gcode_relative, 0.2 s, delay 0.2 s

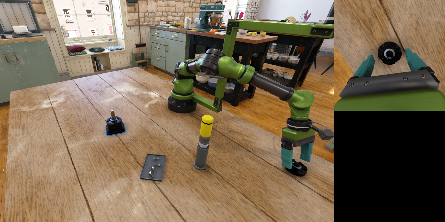R -20 581 37, 10 32 -94, 96 -30 0, 86. Camera 601 621 494, -53 -67 -52, -79 61 1

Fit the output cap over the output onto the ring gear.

G91 G1 X0.0 Y-0.1 Z-4.9
